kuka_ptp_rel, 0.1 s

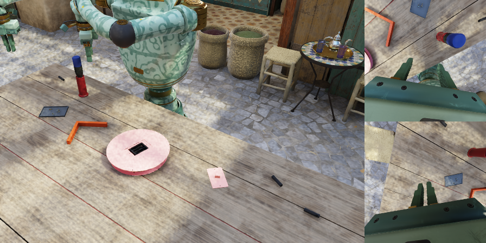R joints 103 70 -90 93 131 -116 24, 481 -440 253, 0 0 -100, -62 79 0, 9. L joints 97 -13 -85 97 128 -117 104, 304 -139 237, 1 -1 -100, -70 -71 0, 62. Torso joints 307. Base. Camera 1135 916 836, -66 -45 -60, -57 82 1

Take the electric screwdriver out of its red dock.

R: PTP_REL {A1 0.02, A2 0.00, A3 -0.01, A4 0.05, A5 0.01, A6 -0.02, A7 0.06}
R: GRIP(9.7)
L: PTP_REL {A1 0.01, A2 0.03, A3 0.00, A4 0.06, A5 0.00, A6 0.01, A7 0.02}
SET_base({forward 0.2, left -19.0, turn_left -0.03})
